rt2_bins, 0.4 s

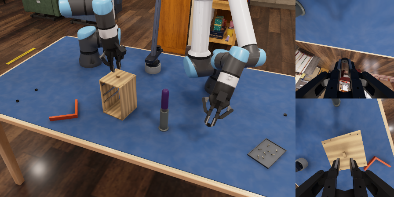R 442 -19 258, -7 10 -99, 89 -44 -10, 26. L 540 449 163, 57 -17 -80, 0 98 -21, 15. Camera 1363 506 845, -75 -30 -59, -37 93 0

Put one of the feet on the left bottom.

0 132 123 131 138 150 77 178 112 75 175 84 127 164 255
